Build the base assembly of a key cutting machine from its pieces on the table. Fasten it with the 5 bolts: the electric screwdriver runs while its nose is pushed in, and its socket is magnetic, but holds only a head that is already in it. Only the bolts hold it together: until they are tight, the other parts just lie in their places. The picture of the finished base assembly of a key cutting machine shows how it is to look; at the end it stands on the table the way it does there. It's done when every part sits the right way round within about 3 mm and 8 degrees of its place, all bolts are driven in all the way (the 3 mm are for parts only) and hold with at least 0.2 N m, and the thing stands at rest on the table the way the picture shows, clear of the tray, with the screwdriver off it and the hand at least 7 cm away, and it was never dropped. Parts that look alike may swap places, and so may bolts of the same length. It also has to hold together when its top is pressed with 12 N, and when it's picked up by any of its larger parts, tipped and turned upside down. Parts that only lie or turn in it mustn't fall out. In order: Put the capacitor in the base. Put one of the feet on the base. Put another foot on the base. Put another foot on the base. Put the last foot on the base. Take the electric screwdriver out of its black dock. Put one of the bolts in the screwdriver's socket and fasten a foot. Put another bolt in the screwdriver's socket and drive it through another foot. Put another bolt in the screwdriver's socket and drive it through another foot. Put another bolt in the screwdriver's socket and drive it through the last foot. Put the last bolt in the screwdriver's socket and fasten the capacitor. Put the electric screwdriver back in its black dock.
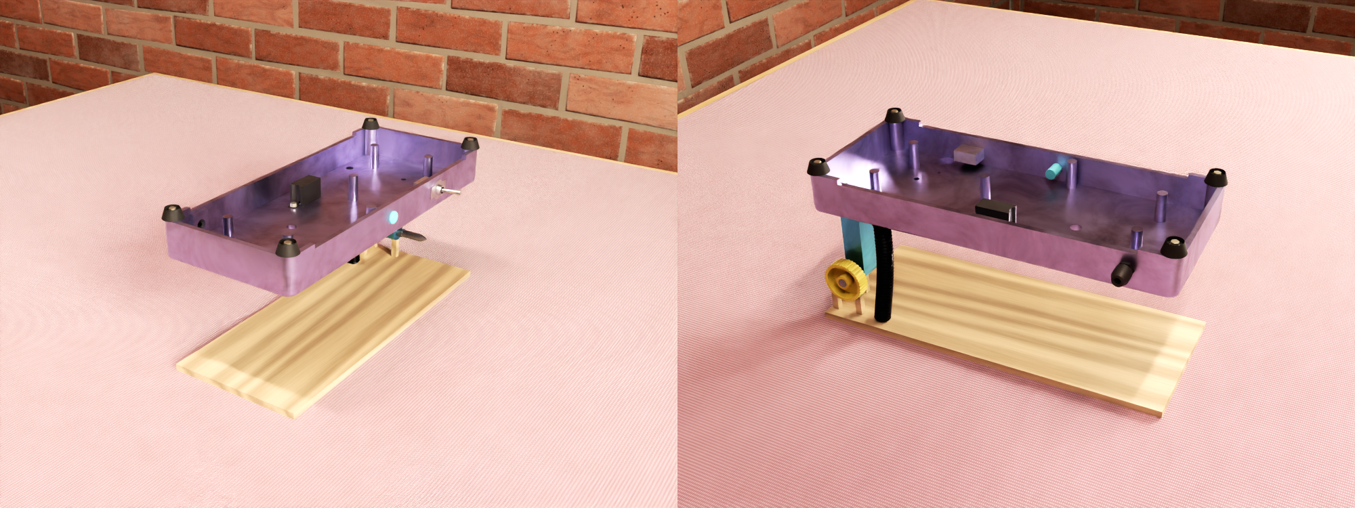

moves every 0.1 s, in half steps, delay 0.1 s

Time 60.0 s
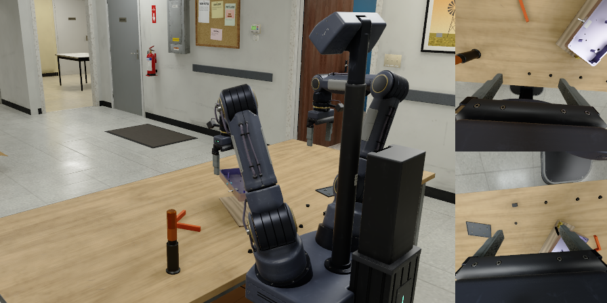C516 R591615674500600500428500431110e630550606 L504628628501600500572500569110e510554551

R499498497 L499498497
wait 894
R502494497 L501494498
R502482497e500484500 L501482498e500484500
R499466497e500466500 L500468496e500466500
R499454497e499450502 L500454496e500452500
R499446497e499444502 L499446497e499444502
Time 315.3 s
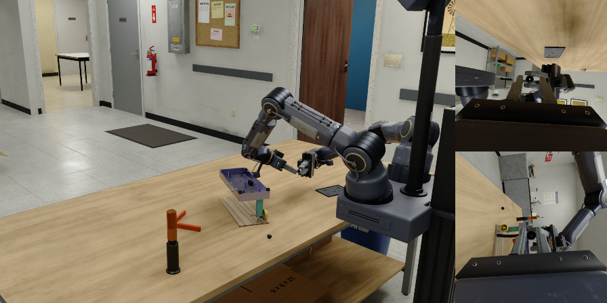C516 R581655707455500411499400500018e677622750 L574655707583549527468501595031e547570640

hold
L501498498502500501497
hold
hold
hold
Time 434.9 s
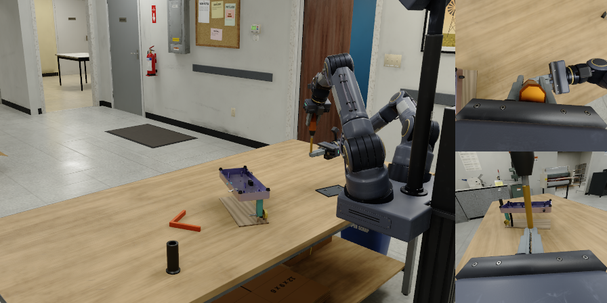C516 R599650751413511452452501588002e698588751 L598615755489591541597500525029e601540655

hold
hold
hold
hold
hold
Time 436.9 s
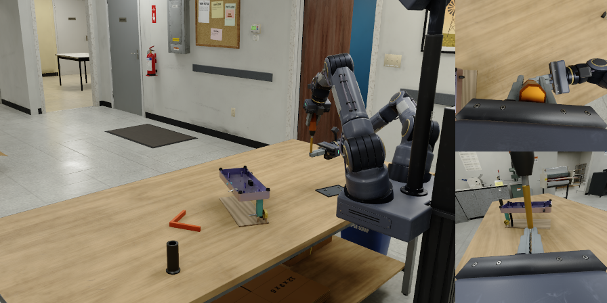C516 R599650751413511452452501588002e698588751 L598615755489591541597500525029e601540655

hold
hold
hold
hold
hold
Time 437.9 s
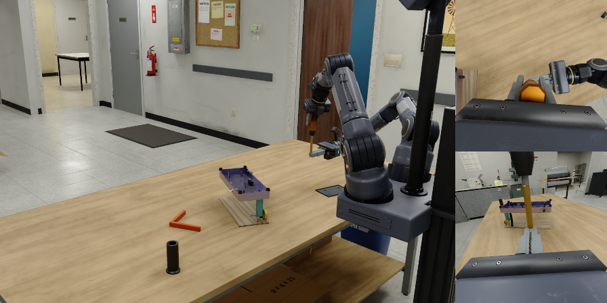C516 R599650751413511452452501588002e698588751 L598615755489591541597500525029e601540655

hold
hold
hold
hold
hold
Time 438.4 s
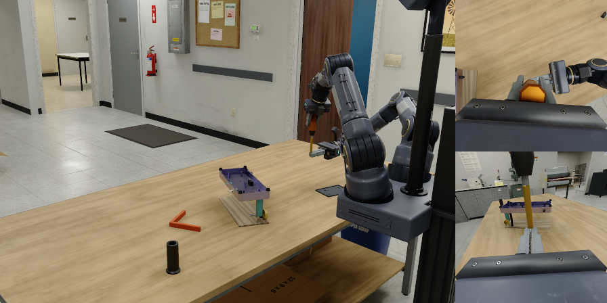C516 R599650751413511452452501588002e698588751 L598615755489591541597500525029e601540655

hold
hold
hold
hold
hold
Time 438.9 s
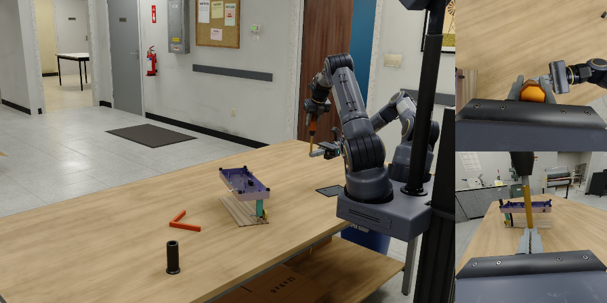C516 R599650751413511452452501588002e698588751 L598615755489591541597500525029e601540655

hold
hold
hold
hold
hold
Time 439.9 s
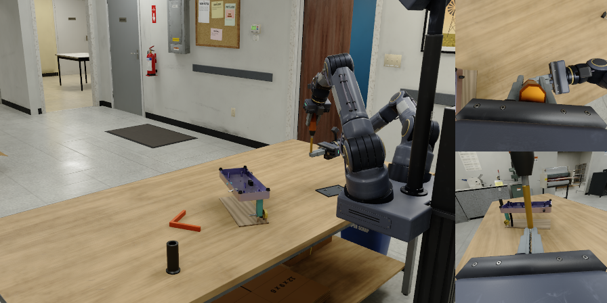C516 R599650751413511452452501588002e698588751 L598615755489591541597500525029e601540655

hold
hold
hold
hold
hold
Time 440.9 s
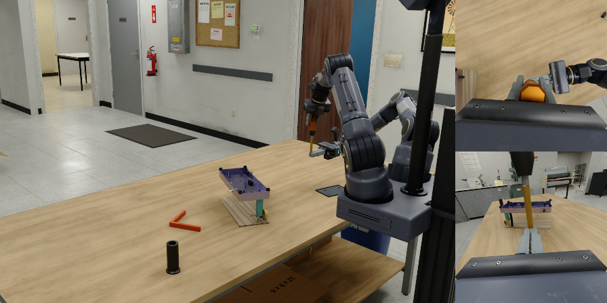C516 R599650751413511452452501588002e698588751 L598615755489591541597500525029e601540655

hold
hold
hold
hold
hold
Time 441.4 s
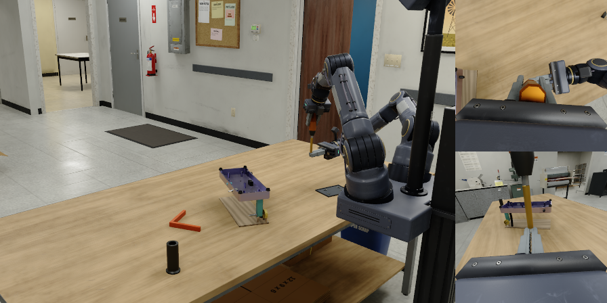C516 R599650751413511452452501588002e698588751 L598615755489591541597500525029e601540655

hold
hold
hold
hold
hold
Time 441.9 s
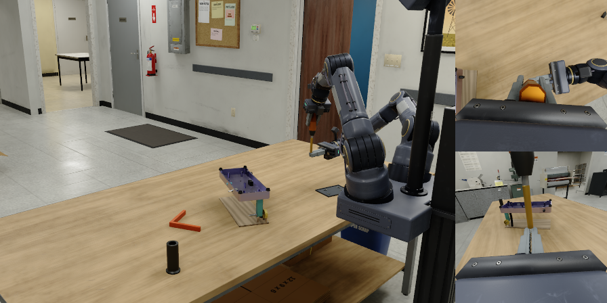C516 R599650751413511452452501588002e698588751 L598615755489591541597500525029e601540655

hold
hold
hold
hold
hold
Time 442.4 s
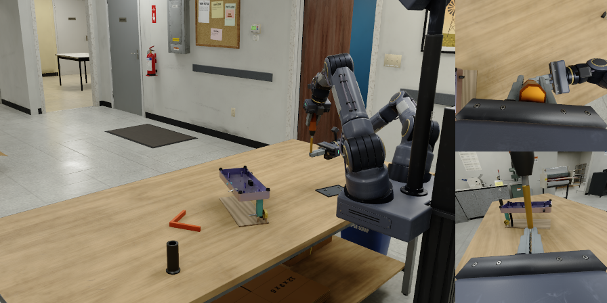C516 R599650751413511452452501588002e698588751 L598615755490591541597500525029e601540655

hold
hold
hold
hold
hold
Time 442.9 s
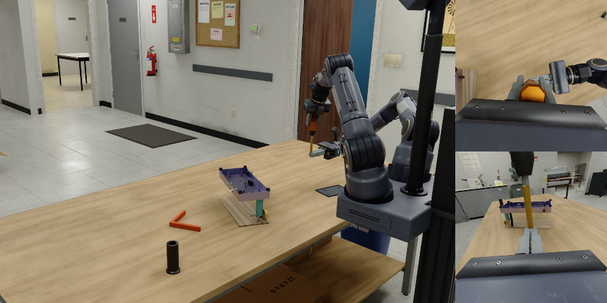C516 R599650751413511452452501588002e698588751 L598615755489591541597500525029e601540655

hold
L499502497
R499496497499500502514 L499498497
R499496497500500500508
hold
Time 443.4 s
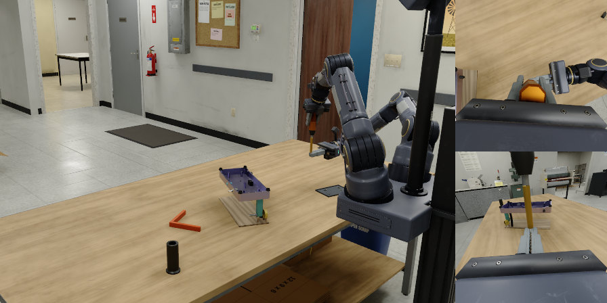C516 R598650751413511452452501588002e698589751 L598615755490591541597500525029e601540655

hold
hold
hold
hold
hold
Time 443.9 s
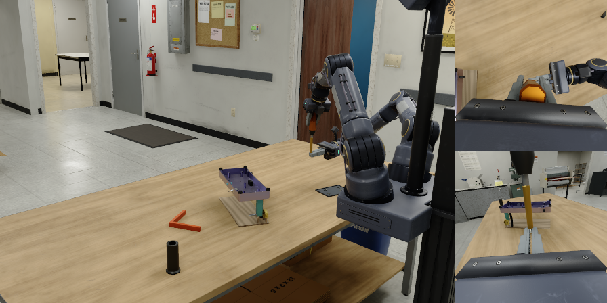C516 R598650752413511453452501588010e698588751 L598615755490591541597500524029e601540655

L500498496
R500498496 L499486497
R501500498 L498472496
R506504501 L486468484501498498500
R514506504 L473478467501496498500
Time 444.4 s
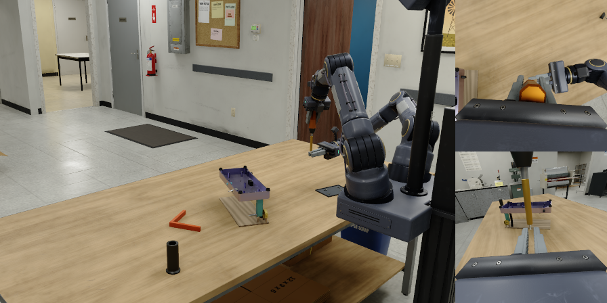C516 R599650752413511452452501588010e698588751 L598612755490591541597500525029e601539655

R522510506510498499500 L455490447500492500500
R526516507521496496500 L441498431500488500500
R523522500537494493500e510478495 L432502423498488499500
R516528493551490489500 L431504422498488499500
R512530491557486488500 L433504421499488502500
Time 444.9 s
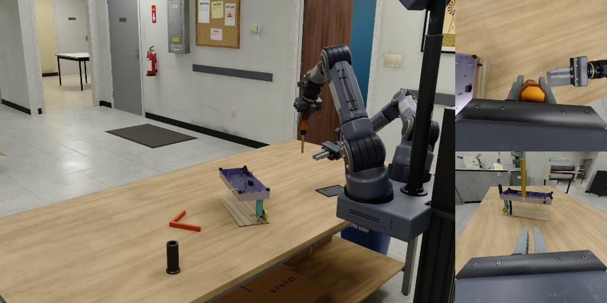C516 R604654753414521453450489586010e700586750 L585611741487591540595499532029e595532643

R512534491558484486500 L432504420499488502500
R514534492556480485500 L435502422498488499500
R514534492556476485503 L431502422498486499500
R515532491554472484503 L432502423500488500500
R517532492553470483503 L432502423500488500500
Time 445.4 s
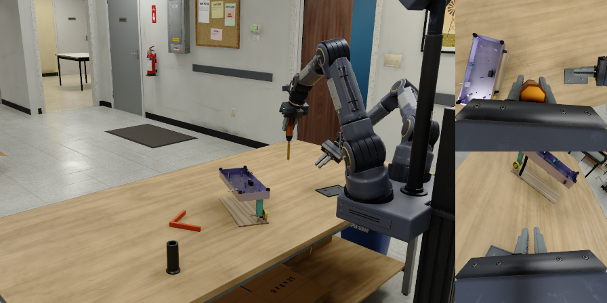C516 R608664751429558460431453556010e697575748 L564613719482591537590499544029e589526628

R519532493551468482503 L433502421500488500500
R519532493548466480495 L434502424500490500500
R519532493546464479500 L432504423500488500500
R519530493541462479500 L431504425500488500500
R520528494538460476500 L431504425499488502500
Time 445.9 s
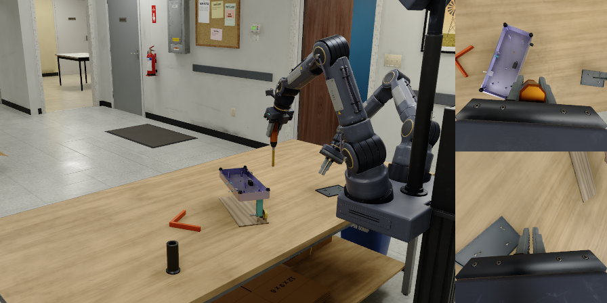C516 R613674750452584474412452507006e686564744 L546614698478591535584499554029e584523614

R519528493537458474500 L434502424500488500500
R518528494536454473500 L432502423500488500500
R519526493531454472500 L434502424500488500500
R520526494528456470500 L434504424500488500500
R519526495525458471500 L436506425499488502500
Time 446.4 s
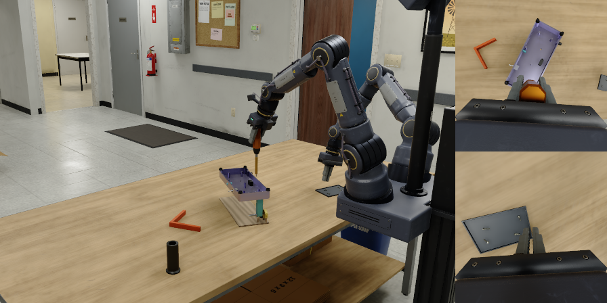C516 R618682748483598490412480457006e665557737 L527616678474591533578499563029e581523604

R515532498518466478500 L439508432501488503500
R511542497510478483500 L443510437502488501500
R507540500506488490500 L462518455500492500500
R503530499 L484528481
R503518499 L500522496
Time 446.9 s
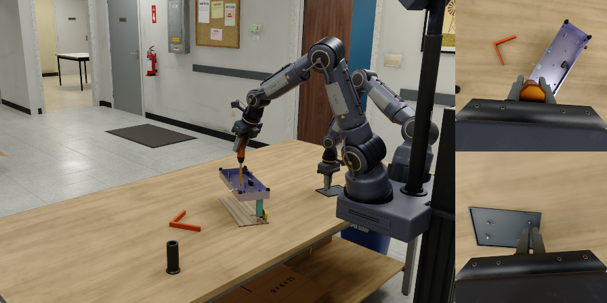C516 R620692748500600500423500436006e647561731 L512620663471591531572499569029e578524599

hold
hold
hold
R501498498
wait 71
R503502499
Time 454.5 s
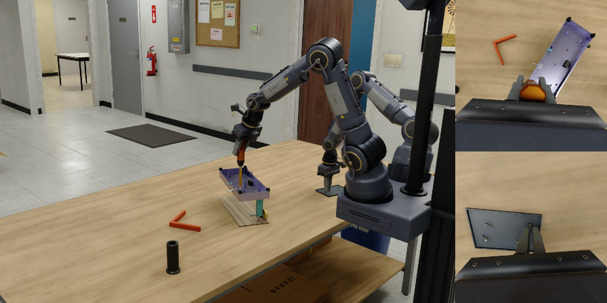C516 R620693748500600500423500437006e646562731 L512623663471591531572500570029e577525600

R502508501500498500500
R502512501500496500500
R502512501
R502510501
R501508498
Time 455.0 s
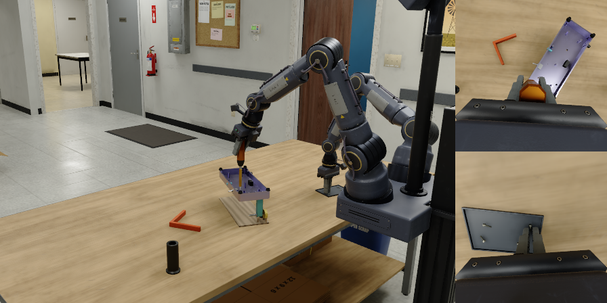C516 R620696748500600500424500435006e645564732 L512623663471591531572500570029e577525600

hold
R503500499
R503500499500500500497
hold
hold
R501500498500500500504
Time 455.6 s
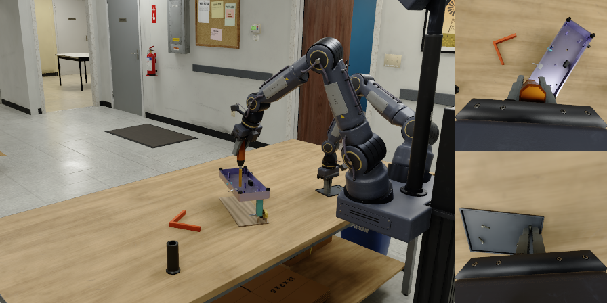C516 R620697748500600500424500435005e645566732 L512623663471591531572500570029e577525600

R503500499500500500504
hold
hold
hold
hold
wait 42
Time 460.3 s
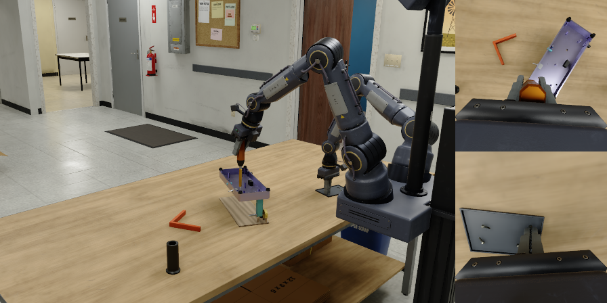C516 R621697748500600500424500435002e645566732 L512623663471591531572500569029e577525600

hold
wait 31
L501498498
L502504497
L502508497
L504508498
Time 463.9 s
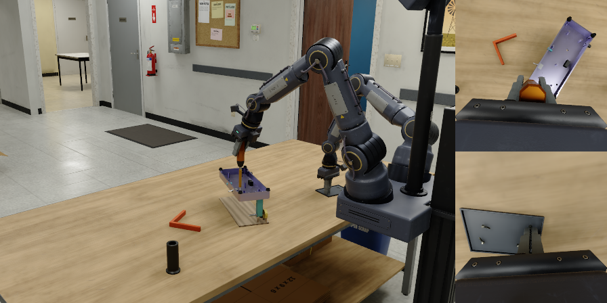C516 R621697748500600500424500435002e645566732 L512624663471591531572500570029e577525600

L504504498
L504502498
L503502499
hold
hold
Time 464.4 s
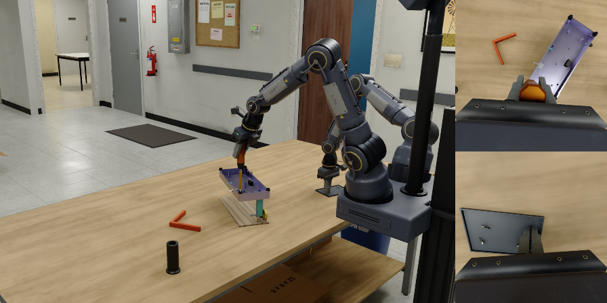C516 R621697748500600500424500435002e645566732 L512625662471591530572500570029e576525601

hold
hold
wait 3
L504498498
L504500498
L503500499
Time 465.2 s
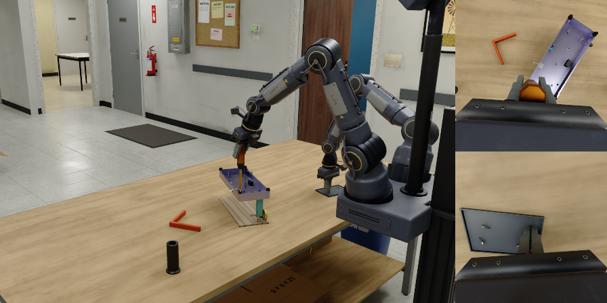C516 R621697748500600500424500435002e645566732 L513625662471591531572500570029e576525601

L503500499
L503500499
L503502499
hold
L501500498
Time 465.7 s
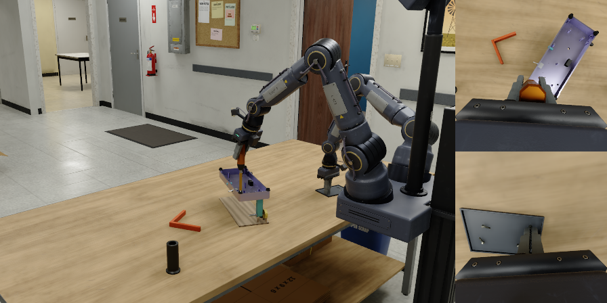C516 R621697748500600500424500435002e645566732 L513627663471591530572500570029e576526601

hold
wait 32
L503498499
L503502499
L503506499
L503508499
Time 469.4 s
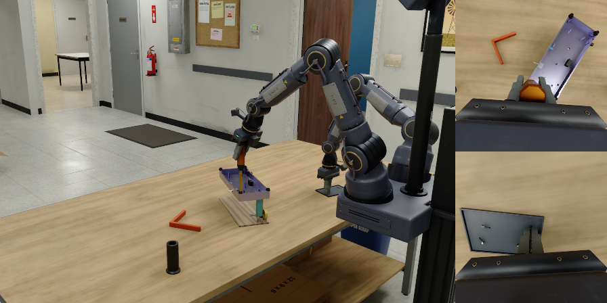C516 R621697748500600500424500435002e645566732 L513627663471591531572500570029e575526602

hold
L504506498
L504508498
hold
hold
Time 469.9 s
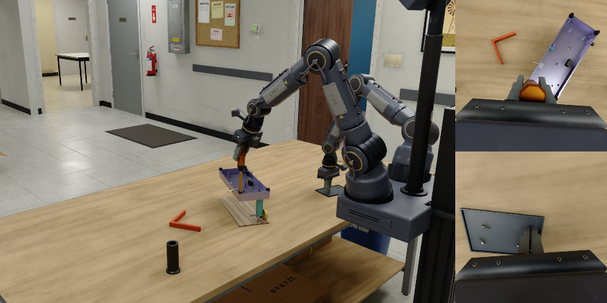C516 R621697748500600500424500435002e645566732 L513628663470590531572500570029e575526602

hold
L504508498
hold
hold
L501508498
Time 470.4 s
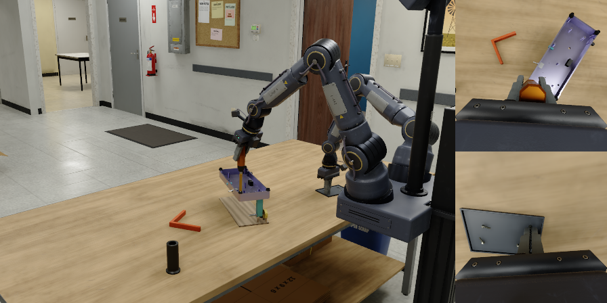C516 R621697748500600500424500435002e645566733 L513628663470590531572500570029e575526602

hold
hold
L504508498
hold
hold
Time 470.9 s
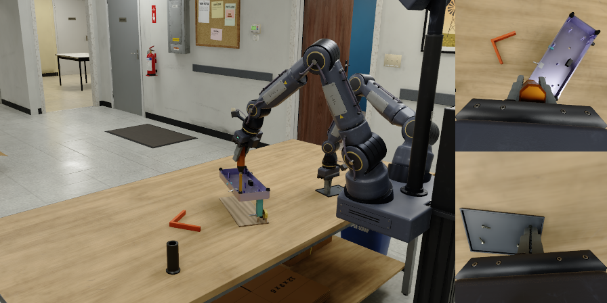C516 R621697748500600500424500435002e645566733 L513628663471591531572500570029e575526602

hold
L503508499
hold
L504508498
hold
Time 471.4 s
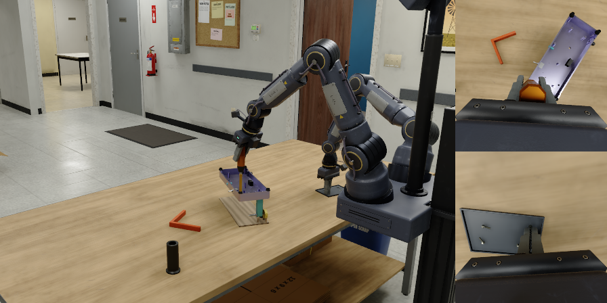C516 R621697748500600500424500435002e645566733 L513628663470591530572500570029e575526603

L502508497
hold
L503510499
hold
hold
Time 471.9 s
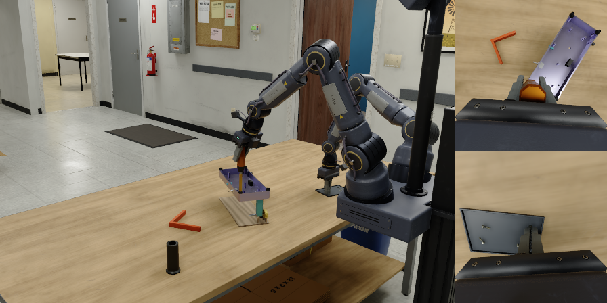C516 R621697748500600500424500435002e645566733 L513629663471591531572500570029e575526602

hold
hold
hold
hold
hold
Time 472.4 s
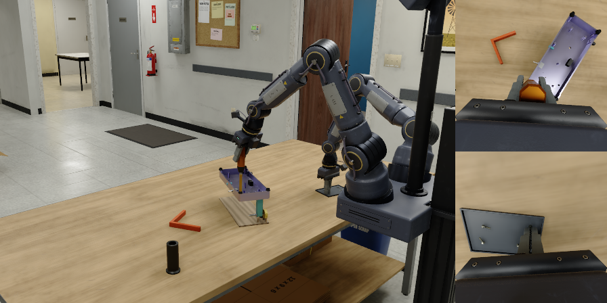C516 R621697748500600500424500435002e645566733 L513629663470591530572500570029e575526603

L504508498
L504510498
hold
hold
hold
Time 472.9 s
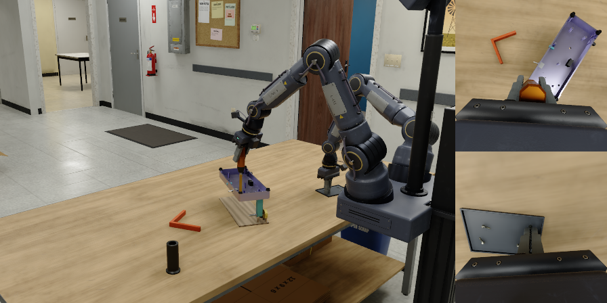C516 R621697748500600500424500435002e645566733 L513629663470590530571500570029e575526603

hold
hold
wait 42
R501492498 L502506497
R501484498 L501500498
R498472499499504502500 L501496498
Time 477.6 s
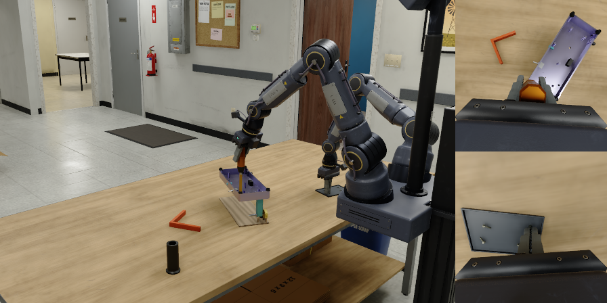C516 R621696748500600500424500435002e645565732 L513629663471591531572500570029e575526603

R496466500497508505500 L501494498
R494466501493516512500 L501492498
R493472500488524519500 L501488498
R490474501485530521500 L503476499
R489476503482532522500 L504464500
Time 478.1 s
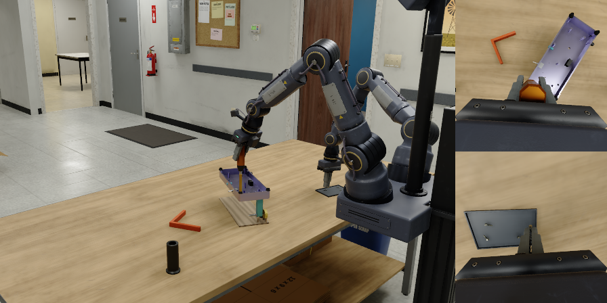C516 R619688749490599495416488447002e654560734 L512627663471591531572499570029e575526602

R487476502479534522500 L518460516500502500500
R487476502477534521500 L538460537500506500500
R487474502476534520500 L554460557500510500500
R489474503476534520500 L562460564500512500500
R487474502474532519500 L562460567500512500500
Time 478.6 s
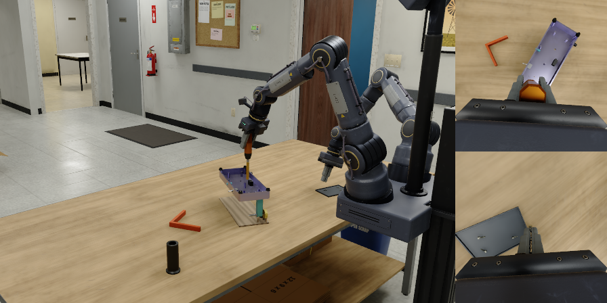C516 R615681749467593482409464481002e672562741 L521617672473591532575500566029e580524600

R487472502471532520500 L564460568500512500500
R487472502470530519500 L564468568500512500500
R489472503469528516500 L564472568500512500500
R487472502467528515500e547530512 L564476568501512498500
R487470499466526514500 L563482569501512498500
